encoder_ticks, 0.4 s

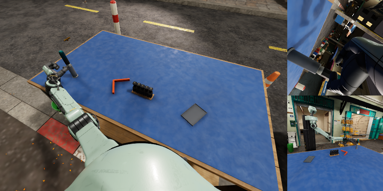R joints -41 50 44 -64 -22 -21, 845 495 152, 95 -28 -14, 29 96 1, 16, tips 22 32 129, 23 81 130, 7 52 89, -13 49 80. Torso joints 496. Base. Camera 104 -7 708, 61 -6 -79, -10 -100 0
1586,2614,2549,1323,1796,1810,16,22,32,129,23,81,130,7,52,89,-13,49,80,496,0,0,2048

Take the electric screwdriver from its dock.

1584,2626,2579,1399,1766,1726,16,22,32,129,23,81,130,7,52,90,-13,49,79,468,0,0,2048
